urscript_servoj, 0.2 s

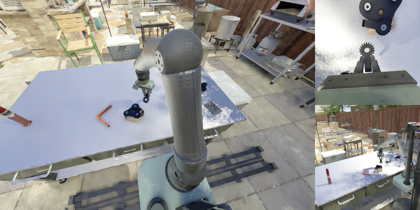R joints -13 22 -1 106 -4 53 49, 516 87 124, 0 -6 -100, 57 82 -4, 20. Torso joints 406. Base. Head -13 52. Camera 6 132 651, 60 -14 -78, -23 -97 0
servoj([-0.2185, 0.3780, -0.0171, 1.8460, -0.0637, 0.9213, 0.8511])
rq_move(209)
set_torso([0.406])
set_base([0.000, 0.000, 0.0000])
set_head([-0.2335, 0.9025])

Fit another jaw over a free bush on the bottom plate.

servoj([-0.2462, 0.3198, 0.0226, 1.8322, -0.1441, 1.0101, 0.7002])
rq_move(232)
set_base([0.000, 0.000, 0.0001])
